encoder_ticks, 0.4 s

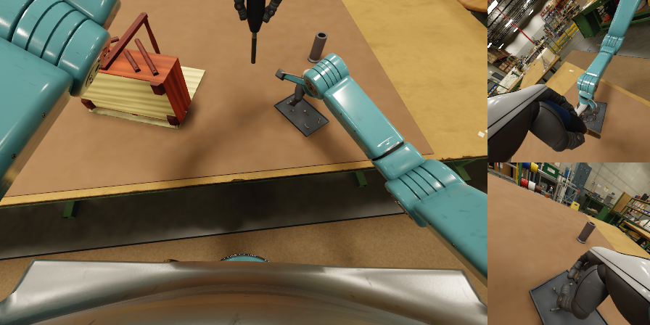R joints 50 17 -41 83 10 -75 68, 641 -147 785, 11 23 -97, 90 -43 0, 5, tips 18 32 107, 18 61 108, 7 43 74. L joints 93 1 -42 53 78 -92 -42, 594 -19 1054, 2 -2 -100, -5 100 -2, 26, tips 15 -18 124, 24 -59 125, 6 -58 126. Torso joints 243. Base. Camera 159 1 1277, 46 1 -89, 2 -100 0
2614,2242,1586,2992,2162,1196,2819,5,18,32,107,18,61,108,7,43,74,3108,2054,1566,2646,2931,999,1572,26,15,-18,124,24,-59,125,6,-58,126,243,0,0,2048

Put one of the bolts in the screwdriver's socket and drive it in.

2584,2233,1572,2985,2134,1232,2833,5,17,32,106,18,61,108,7,43,74,3109,2054,1566,2646,2931,998,1573,11,15,-32,122,22,-50,122,5,-47,119,243,0,0,2048
